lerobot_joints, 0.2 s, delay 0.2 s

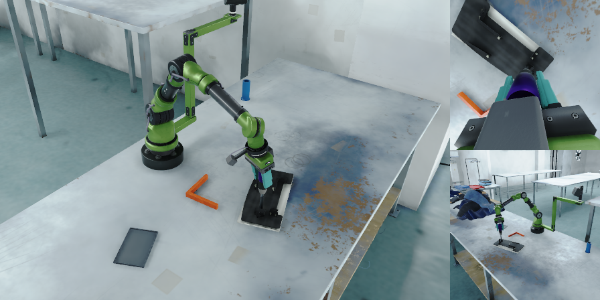R joints 22 32 14 81 -14 76 -102, 495 -53 163, 10 23 -97, 92 -39 1, 42. Camera 996 -1009 1005, -47 68 -56, 81 58 3
{"j1.pos": 21.6, "j2.pos": 32.2, "j3.pos": 13.9, "j4.pos": 80.6, "j5.pos": -13.9, "j6.pos": 76.2, "j7.pos": -101.6, "grip.pos": 44}

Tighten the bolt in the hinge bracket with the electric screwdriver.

{"j1.pos": 21.5, "j2.pos": 32.2, "j3.pos": 13.7, "j4.pos": 80.6, "j5.pos": -14.2, "j6.pos": 76.2, "j7.pos": -101.4, "grip.pos": 34}
